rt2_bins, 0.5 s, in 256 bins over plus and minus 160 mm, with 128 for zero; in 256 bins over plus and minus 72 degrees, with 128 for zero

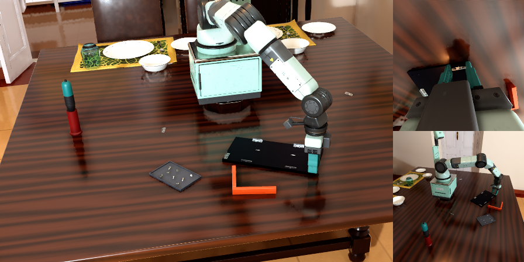R 559 177 24, 0 1 -100, 88 -48 0, 35. Camera 1885 -324 947, -87 9 -49, 14 99 -6

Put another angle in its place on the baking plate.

0 128 128 128 128 128 128 120
